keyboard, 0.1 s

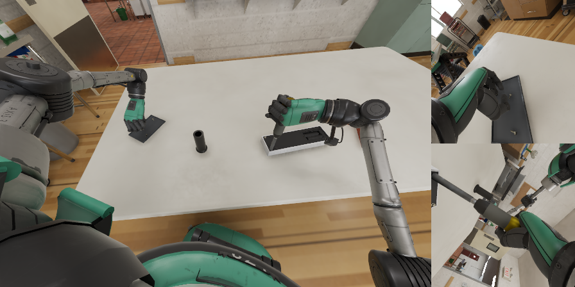R 152 303 359, -51 17 85, -86 3 -52, 0, tips 36 66 101, 20 36 70, 6 35 69, -9 32 63, -22 32 59. L -367 474 439, -1 100 -3, 24 3 97, 4, tips 18 -33 106, 18 -61 107, 6 -43 74, -10 -41 66, -22 -39 60. Base. Head 20 46. Camera 497, -4 81 58, 100 5 0

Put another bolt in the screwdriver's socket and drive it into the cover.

R> f1 w1 thumb 0 -1 1 L> x1
